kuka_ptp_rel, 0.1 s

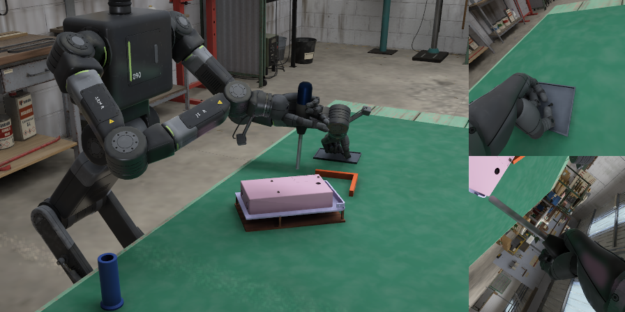R joints 55 23 -60 101 4 -46 -40, 620 -11 280, 98 -17 -14, 15 98 -14, 0, tips 17 44 122, 24 53 126, 6 51 124, -10 37 75, -23 36 73. L joints 42 10 9 50 -41 -95 126, 521 485 5, 25 25 -94, 70 -71 0, 3, tips 17 -34 107, 18 -60 108, 6 -44 74, -10 -40 66, -22 -39 60. Torso joints 312. Base. Camera 1081 -1256 719, -46 81 -37, 87 49 -1

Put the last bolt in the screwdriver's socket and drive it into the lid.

L: GRIP(2.3)
